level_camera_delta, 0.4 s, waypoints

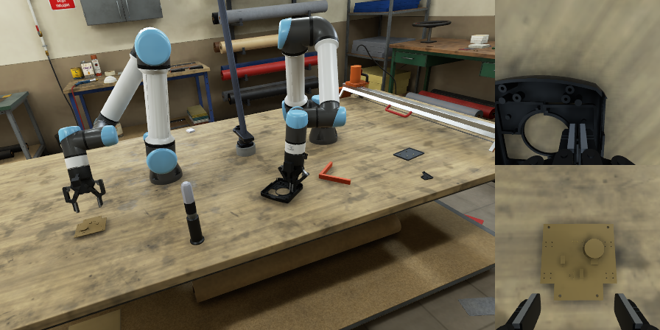R -659 618 1005, 12 93 -36, -95 0 -32, 73. L 118 650 1088, -9 100 -1, 81 7 -58, 2. Camera 684, -4 45 89, 100 9 0

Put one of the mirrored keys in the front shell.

R500500500 L501500500500500500514
